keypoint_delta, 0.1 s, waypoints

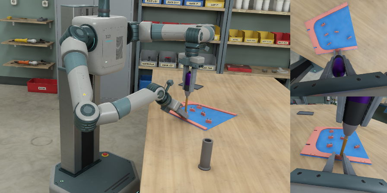R 231 604 1491, 62 61 50, 63 0 -78, 28. L 239 459 1487, 0 100 0, 62 0 -78, 34. Base. Camera 632, 2 33 94, 100 -6 0

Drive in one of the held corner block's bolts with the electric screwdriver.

R500502500517500478482500521 L500506500478500527520499474 B500500500
